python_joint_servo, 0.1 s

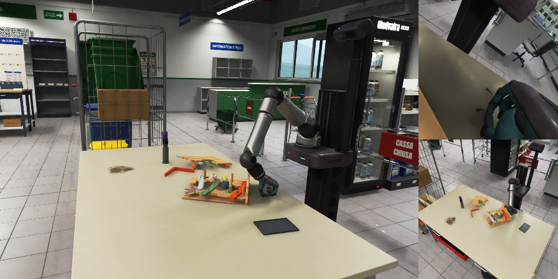R joints -12 59 12 84 7 73 -156, 420 175 0, -4 0 -100, -99 13 4, 0, tips 18 41 105, 19 54 106, 7 45 64, -10 42 57, -22 41 52. Torso joints 643. Base. Camera 1198 1263 573, -38 -90 -22, -92 38 3
arm.servo_j([-0.204, 1.035, 0.209, 1.464, 0.130, 1.272, -2.724])
arm.gripper.move(0.000)
arm.move_thumb(0.018, 0.041, 0.105)
arm.move_index(0.019, 0.054, 0.106)
arm.move_middle(0.007, 0.045, 0.064)
arm.move_ring(-0.010, 0.042, 0.057)
arm.move_little(-0.022, 0.041, 0.052)
torso.move(0.643)
base.move(0.000, 0.000, 0.000)

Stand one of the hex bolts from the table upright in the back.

arm.servo_j([-0.201, 1.014, 0.213, 1.468, 0.131, 1.288, -2.719])
arm.move_thumb(0.018, 0.045, 0.103)
arm.move_index(0.020, 0.050, 0.104)
arm.move_little(-0.021, 0.041, 0.052)
